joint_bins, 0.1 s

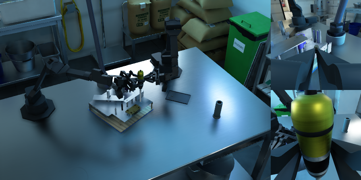R joints 47 32 60 66 48 105, 398 96 276, -5 95 -32, 100 5 0, 34. L joints 21 7 137 77 85 29, 221 197 134, -46 -86 -21, -86 49 -12, 2. Camera 1635 -504 1308, -71 32 -63, 42 91 -1

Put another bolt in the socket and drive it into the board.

133 126 126 121 126 136 113 129 128 128 133 129 135 2
